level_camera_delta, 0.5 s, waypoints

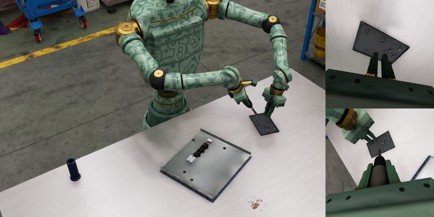R 318 1171 1430, 47 85 26, 6 27 -96, 29. L 443 1318 1502, -24 96 -14, 47 -1 -88, 10. Base. Camera 1380, -4 64 77, 100 5 0

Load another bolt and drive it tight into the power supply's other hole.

R410479435490500518471 L518522508515508471500 B500500500
